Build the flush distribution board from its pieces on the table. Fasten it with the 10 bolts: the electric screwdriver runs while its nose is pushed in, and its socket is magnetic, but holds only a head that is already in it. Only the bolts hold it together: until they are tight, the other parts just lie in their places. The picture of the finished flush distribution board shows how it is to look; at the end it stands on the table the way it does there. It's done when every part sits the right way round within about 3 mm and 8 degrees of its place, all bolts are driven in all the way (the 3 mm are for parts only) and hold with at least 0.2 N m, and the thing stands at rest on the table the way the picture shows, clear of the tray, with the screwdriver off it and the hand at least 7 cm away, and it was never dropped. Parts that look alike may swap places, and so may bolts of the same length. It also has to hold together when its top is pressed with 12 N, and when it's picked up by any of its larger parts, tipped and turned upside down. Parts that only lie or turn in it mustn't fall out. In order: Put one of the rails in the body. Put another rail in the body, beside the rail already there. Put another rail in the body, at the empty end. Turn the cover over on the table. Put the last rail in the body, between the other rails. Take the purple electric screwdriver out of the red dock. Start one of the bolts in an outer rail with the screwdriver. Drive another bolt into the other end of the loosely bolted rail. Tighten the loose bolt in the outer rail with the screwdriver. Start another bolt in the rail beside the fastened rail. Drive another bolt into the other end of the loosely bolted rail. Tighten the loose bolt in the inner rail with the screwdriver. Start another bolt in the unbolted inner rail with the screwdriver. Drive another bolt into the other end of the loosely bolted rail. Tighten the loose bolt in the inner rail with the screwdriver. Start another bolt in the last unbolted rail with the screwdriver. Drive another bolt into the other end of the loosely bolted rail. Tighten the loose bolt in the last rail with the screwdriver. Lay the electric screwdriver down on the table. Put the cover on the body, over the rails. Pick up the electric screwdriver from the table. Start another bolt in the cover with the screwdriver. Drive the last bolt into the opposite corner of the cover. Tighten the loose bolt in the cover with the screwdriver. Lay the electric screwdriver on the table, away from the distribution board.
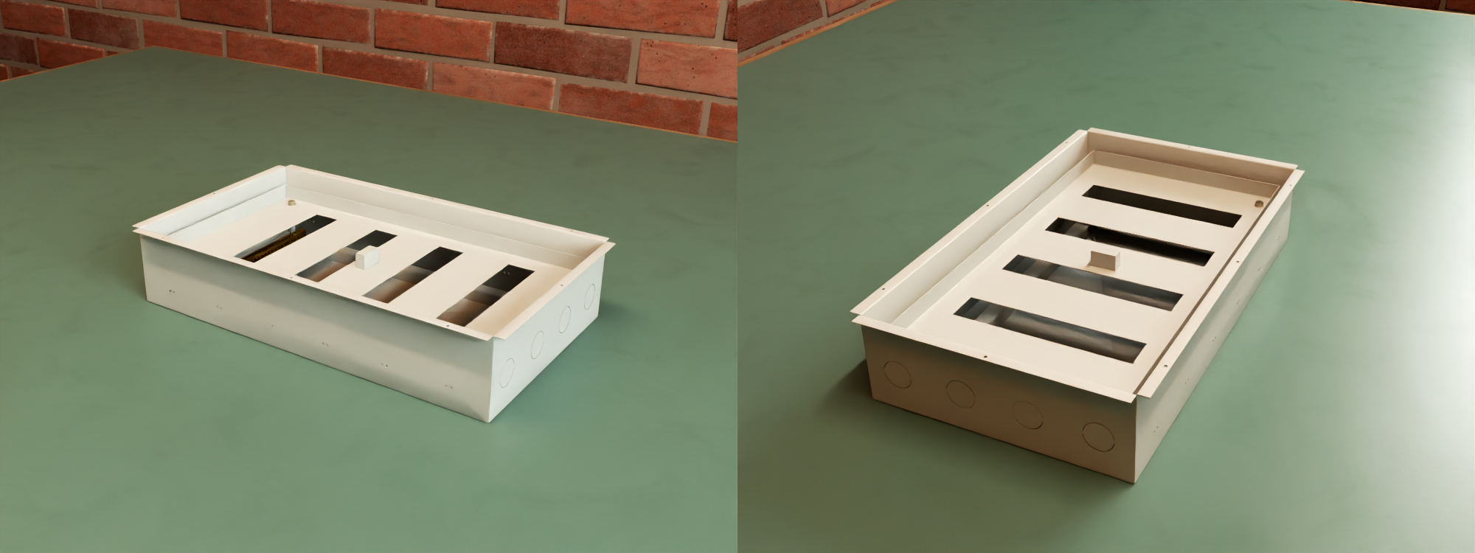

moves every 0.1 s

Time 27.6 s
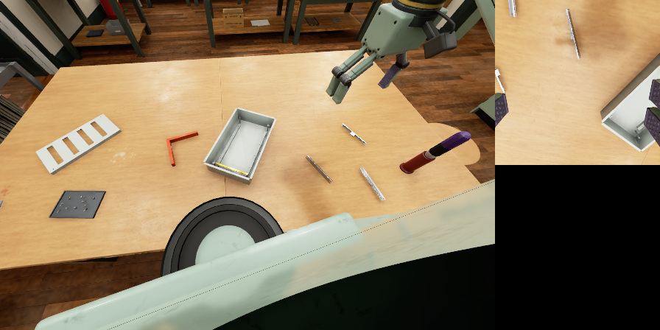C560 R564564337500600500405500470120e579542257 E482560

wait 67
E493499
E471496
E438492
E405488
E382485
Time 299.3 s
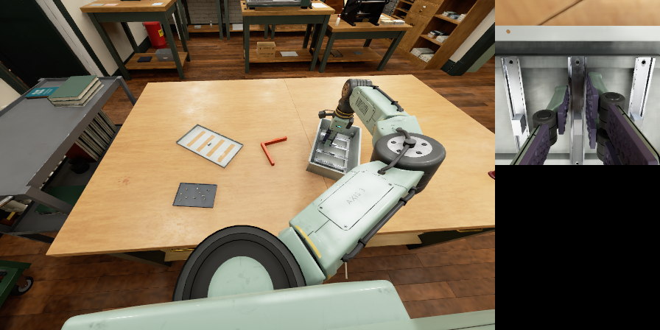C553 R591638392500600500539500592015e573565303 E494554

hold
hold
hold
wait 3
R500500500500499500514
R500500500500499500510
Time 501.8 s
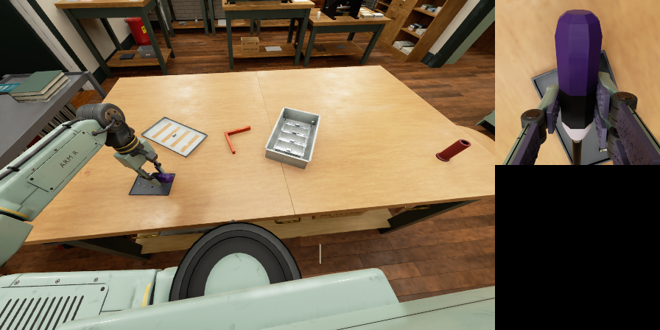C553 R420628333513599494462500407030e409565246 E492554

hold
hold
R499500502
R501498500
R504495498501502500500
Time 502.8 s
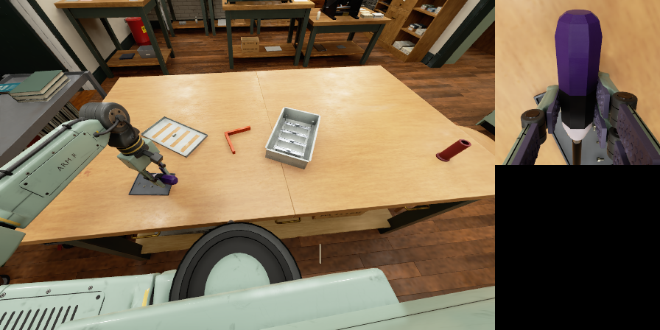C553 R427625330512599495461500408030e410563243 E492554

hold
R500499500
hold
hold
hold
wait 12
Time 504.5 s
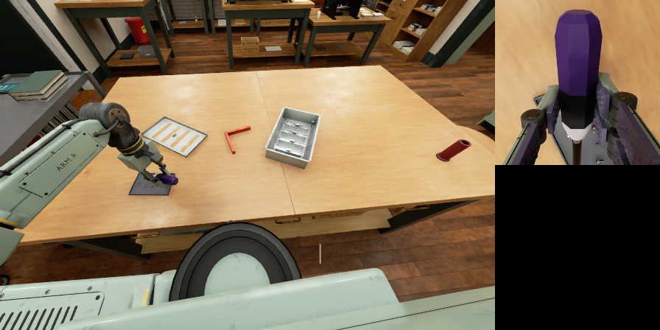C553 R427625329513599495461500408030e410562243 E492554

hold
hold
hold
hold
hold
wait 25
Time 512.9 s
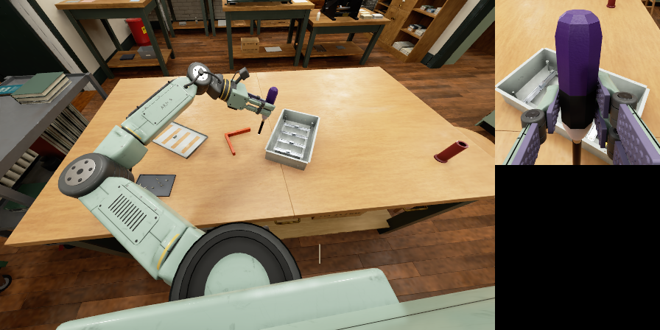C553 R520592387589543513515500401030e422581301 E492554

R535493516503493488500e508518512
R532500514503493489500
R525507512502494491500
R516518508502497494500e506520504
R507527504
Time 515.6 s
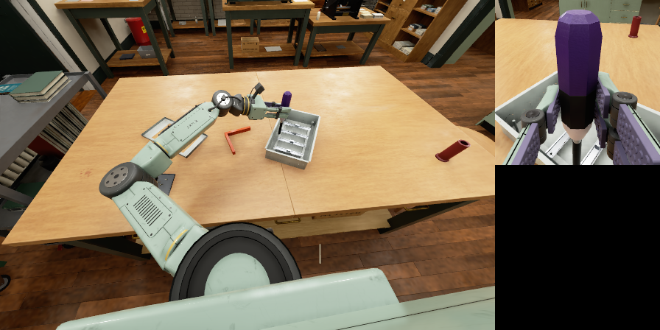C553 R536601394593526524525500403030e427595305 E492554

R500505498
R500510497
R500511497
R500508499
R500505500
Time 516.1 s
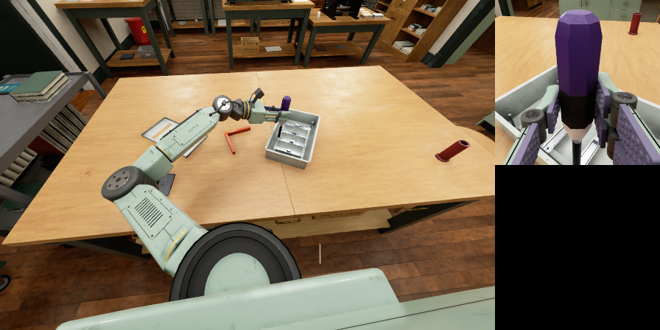C553 R536606393594526524525500403030e427598304 E492554

hold
hold
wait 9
R499500499
R499501500
R500501500
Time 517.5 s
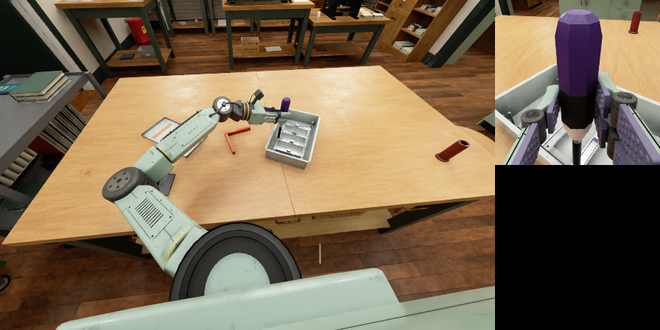C553 R536607393593526524525500403030e427599304 E492554

R500501500
R500501499
R500502500
R500502500
R500499500
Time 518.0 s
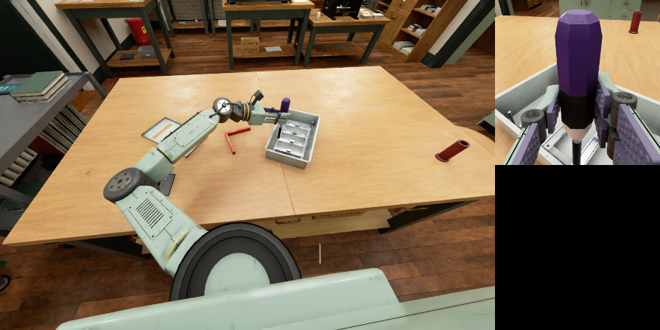C553 R536607393594526524525500403030e427599304 E492554

hold
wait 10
R500500500
R501500501
R501500502
R501500501
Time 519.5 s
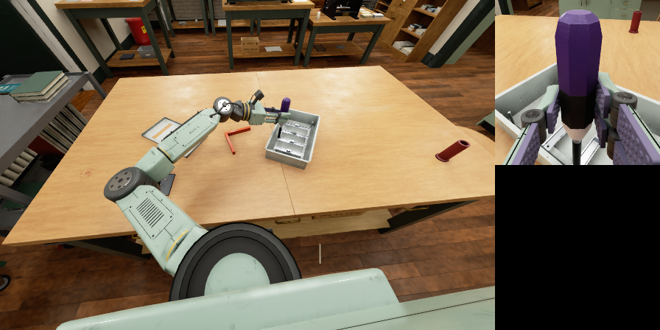C553 R536607393593526524525500403030e427599305 E492554

R501499499
R500499498
R499500498
R498500499
R498499499
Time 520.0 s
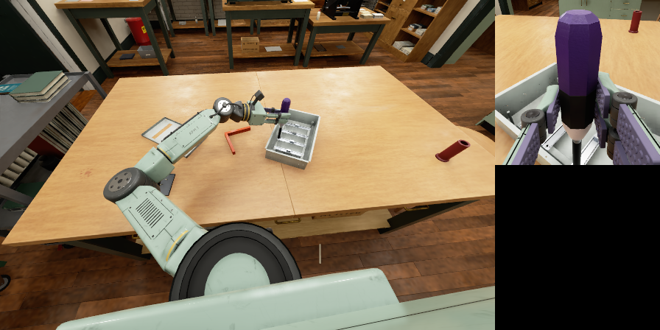C553 R536607393593526524525500403030e427599304 E492554

R498499500
hold
R500499502
R501499502
R502499502
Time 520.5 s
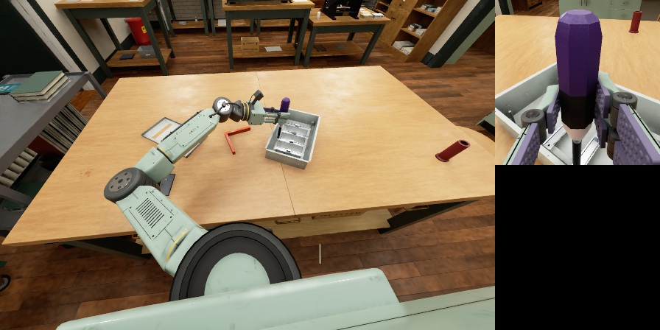C553 R536607393594526524525500403030e427599304 E492554

hold
R500499499
R500499498
R500499498
hold
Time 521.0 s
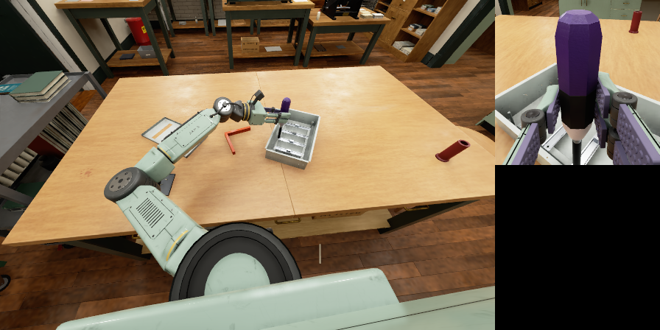C553 R536607393593526524525500403030e427599304 E492554

hold
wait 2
R499500500
R499502500
R499502500
R500502499
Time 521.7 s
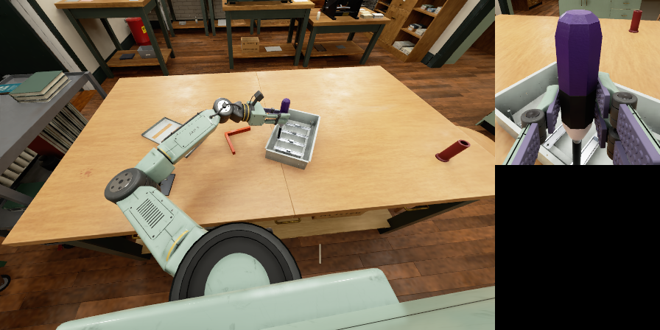C553 R536608393593526524525500403030e427600304 E492554

hold
hold
R500499500
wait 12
R499500499
R499501499
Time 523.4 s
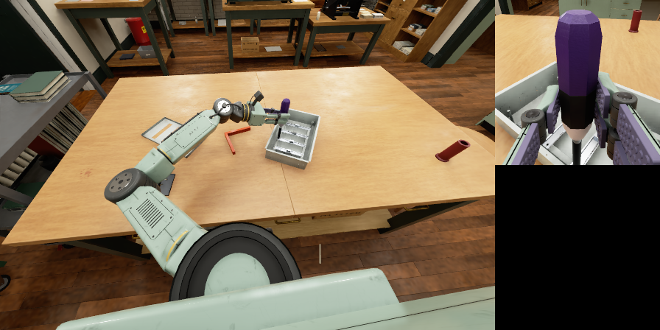C553 R536608393593526524525500403030e427600304 E492554

R499501500
hold
R500501501
R500501502
R501501502
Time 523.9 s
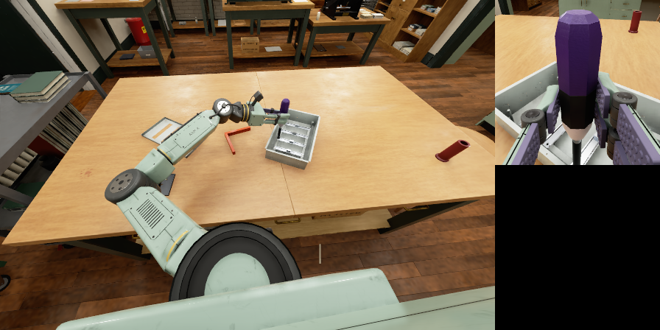C553 R536608393594526524525500403030e427600304 E492554

R502501501
R502501499
R502501498
R501501498
R500501498
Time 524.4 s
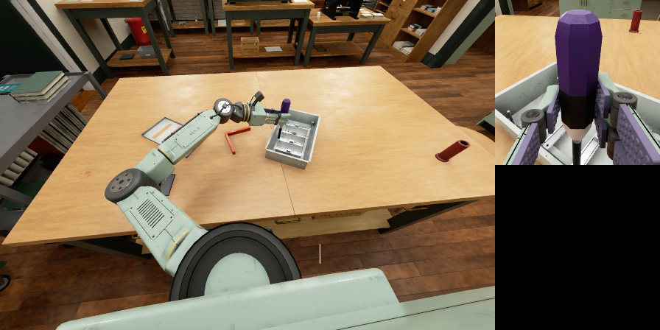C553 R537608393593526525525501403030e427600304 E492554

R499501498
R498500499
hold
R498500501
R499500502
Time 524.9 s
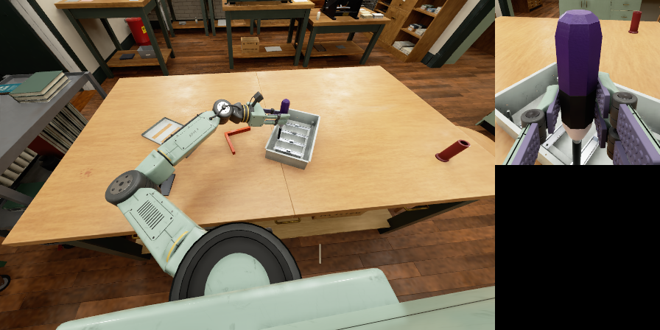C553 R536608393594525524525501403030e427601303 E492554

R500500503
R501500502
R501500501
R501500501
hold
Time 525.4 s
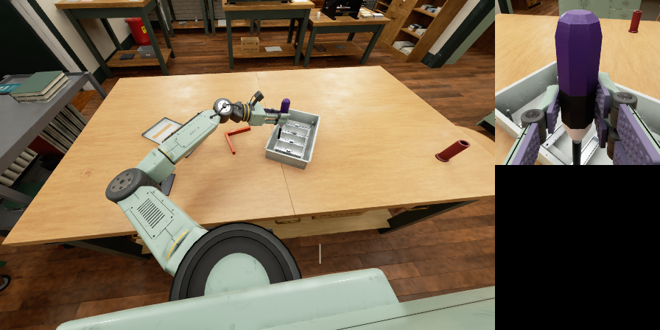C553 R536608393594526524525499403030e428600304 E492554

hold
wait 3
R500501500
R499502499
R499503499
R500505500
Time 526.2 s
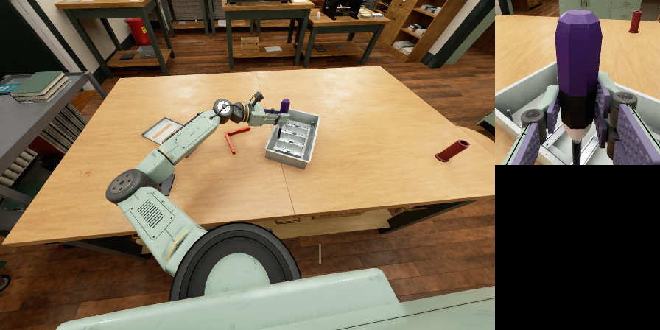C553 R536608393594525524525500403030e427601304 E492554

R501506501
hold
hold
R500504500
hold
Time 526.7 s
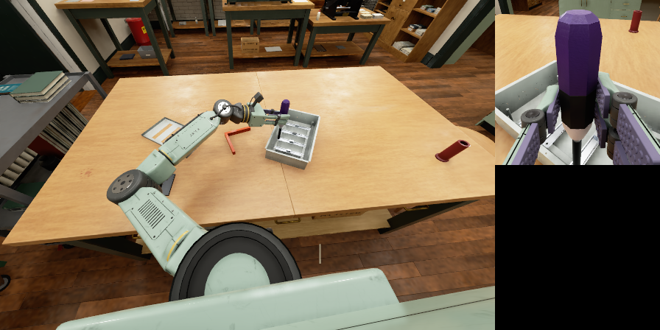C553 R536609393594525524525500403030e428602304 E492554

hold
hold
hold
hold
hold
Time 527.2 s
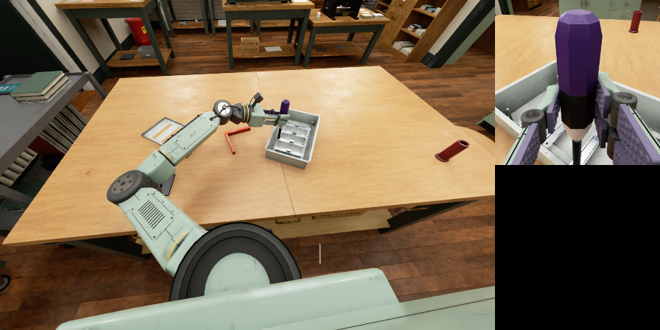C553 R536609393594525524525500403030e428602304 E492554

R501501500
R501499500500499501500
R501498500500497501500
R500498500500497500500
R499497500500498500500
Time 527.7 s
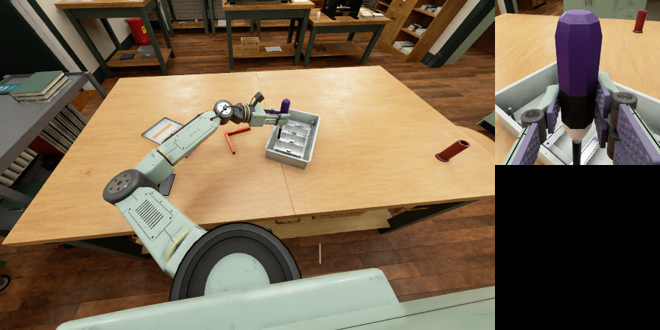C553 R536608393593526527528500404030e426600303 E492554

R499495500
R499492499
R499491499
R500490500500501500500
R501489501500503500500
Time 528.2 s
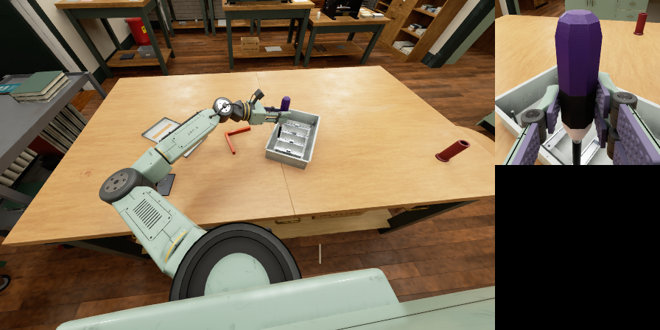C553 R536605393593526527528500404030e426598303 E492554

R501488501500503500500
R500491500500502500500
hold
hold
R500499500
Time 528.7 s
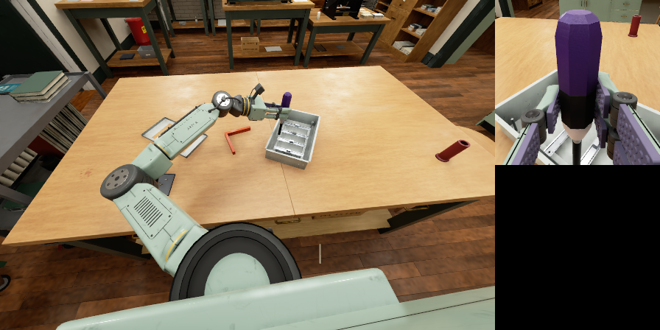C553 R536602393593526524525500403030e427597305 E492554

hold
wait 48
R500496500
R499488500
R498478500e497484501
R494470498500499501500
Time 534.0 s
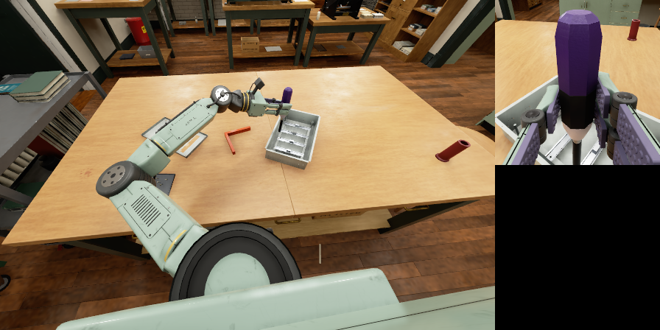C553 R536596393593526525525500403030e426594305 E492554

R488471495499498503500
R478483490498496507500
R468495487497494510500
R462503485496493511500e481465469
R461505485496494511500
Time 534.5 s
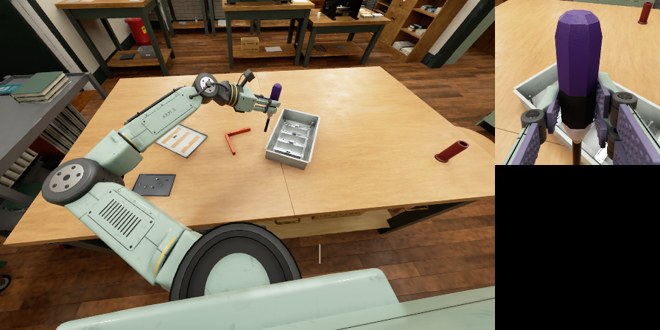C553 R521592387586541532535500406030e419579295 E492554

R460506485496494512500
R460508486495493512500
R460506486495493511500e493469471
R461506487494493511500
R460507488494493511500
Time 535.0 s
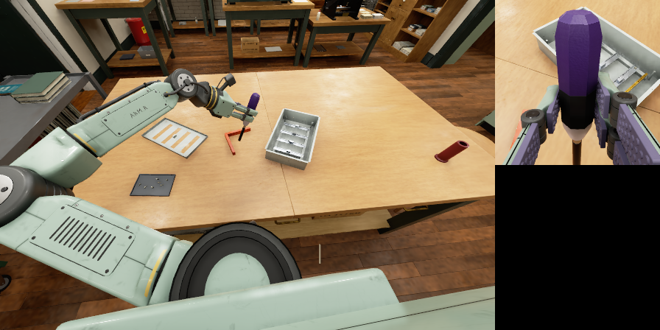C553 R500595380570561537546500411030e413562279 E492554

R460507489494493511500
R458509489494493511500
R457510489493494511500e503478480
R457512490493493510500
R457512490493493510500
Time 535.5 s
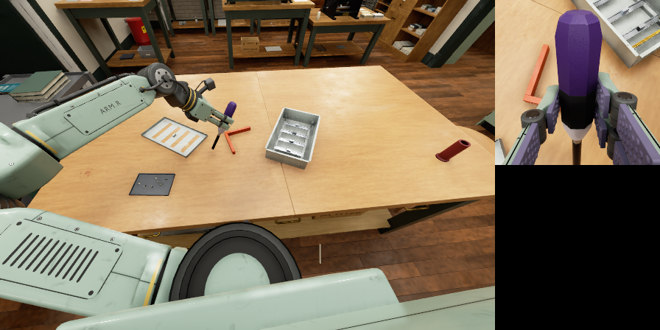C553 R478600374553577536557500418030e414550268 E492554

R457511490493493510500
R456512490492493510500e500494490
R456512490492493510500
R456512491492493510500
R454512491492493509500e500500496
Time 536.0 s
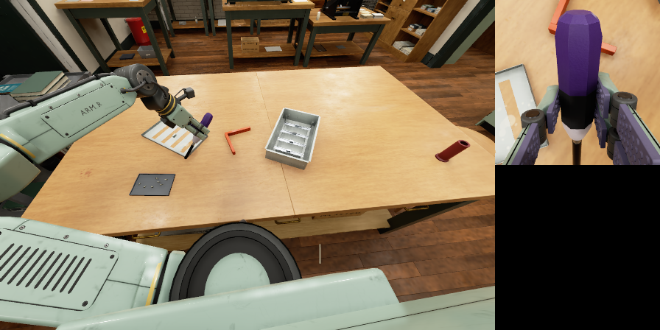C553 R455607369533589530567500426030e414546263 E492554

R452513491492493509500e498505498
R451514490491493509500
R451514490491493509500
R449514491491493509500
R450514492491493508500e498509507
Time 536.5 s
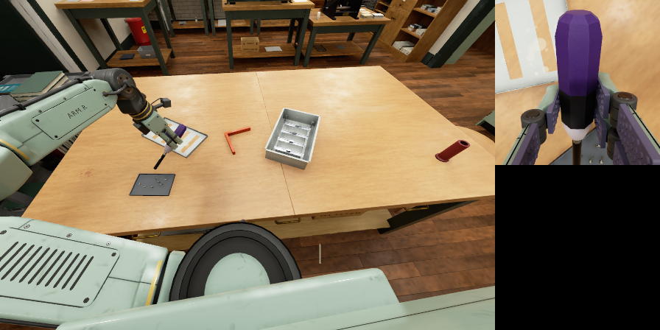C553 R428615364516597518576499435030e414547263 E492554

R460517494493494506500
R472521495495496505500
R485522497
R496519499
R501510501500500500500
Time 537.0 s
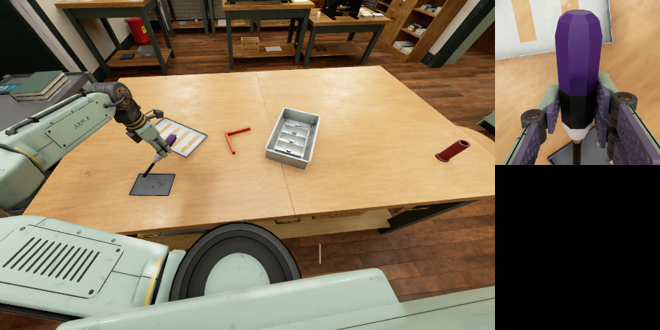C553 R418625362510599512579500439030e413553265 E492554

R501502501
hold
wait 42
R499499498
R499500495
R499501494
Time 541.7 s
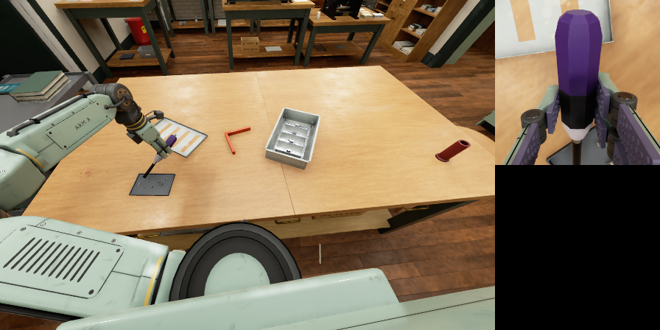C553 R418625362510599512579500439030e412553264 E492554

R498501495
R497501495
R496502495
R496502496
R497502497
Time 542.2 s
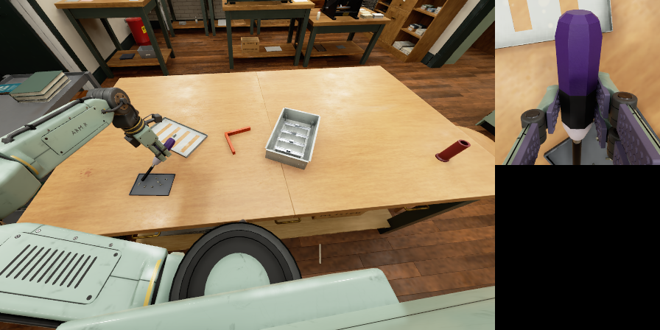C553 R416627359510599512579500439030e412554262 E492554

R498501497
R499501498
R499501499
R500502499
R500501500
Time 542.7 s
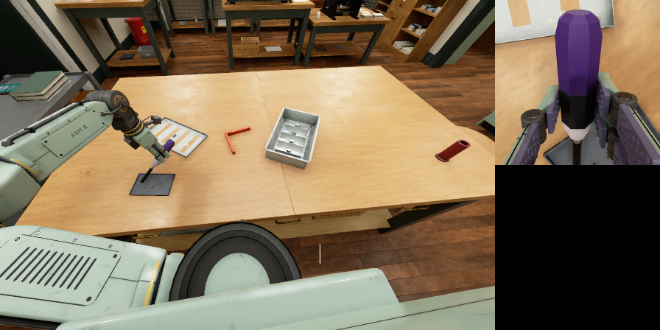C553 R416628359510599512579500439030e412554261 E492554

R500499500
hold
hold
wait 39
R499499498
R497499496
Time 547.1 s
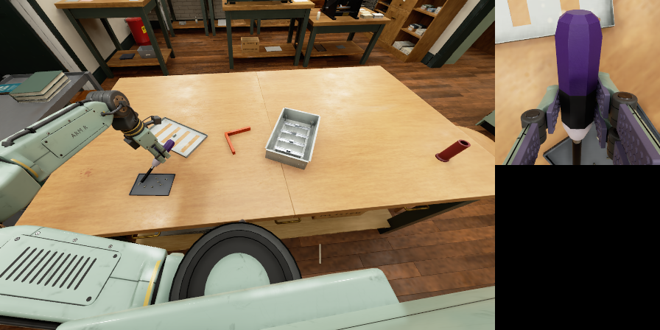C553 R415628358510599512579500439030e412554261 E492554

R496499495
R495500495
R494500494500499500500
R492500493500498500500
R491500493500497500500
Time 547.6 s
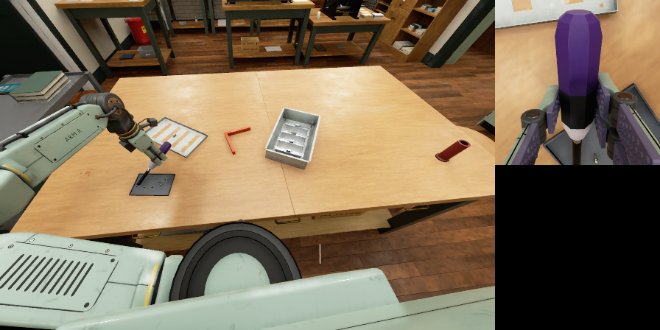C553 R412628355509599512580500440030e411555258 E492554

R491500493500496500500
R490499496500494500500
R489499501501491500500
R487499504501488500500
R486499504500486500500
